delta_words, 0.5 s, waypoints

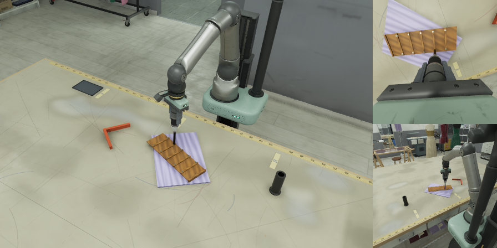R -4 857 1047, 0 100 0, -64 0 77, 36. Base. Camera 1030, 3 65 76, 100 -5 0

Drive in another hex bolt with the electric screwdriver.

R right 6 up 2 near 7 tipaway 2 tipleft 2 close 36
